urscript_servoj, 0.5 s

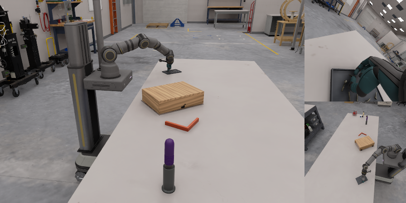R joints -29 67 25 60 21 33 -66, 428 477 3, -8 8 -99, 7 99 7, 1, tips 15 29 90, 15 50 91, 5 36 62. Torso joints 486. Base. Camera 664 -1588 607, -17 90 -40, 98 18 -1
servoj([-0.5130, 1.1765, 0.4309, 1.0385, 0.3690, 0.5675, -1.1469])
rq_move(252)
set_thumb([0.015, 0.029, 0.090])
set_index([0.015, 0.050, 0.091])
set_middle([0.005, 0.036, 0.062])
set_torso([0.486])
set_base([0.000, 0.000, 0.0000])

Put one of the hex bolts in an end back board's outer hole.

servoj([-0.5123, 1.1841, 0.4318, 1.0338, 0.3687, 0.5667, -1.1503])
rq_move(254)
set_thumb([0.015, 0.033, 0.088])
set_index([0.015, 0.046, 0.089])
set_middle([0.005, 0.036, 0.059])
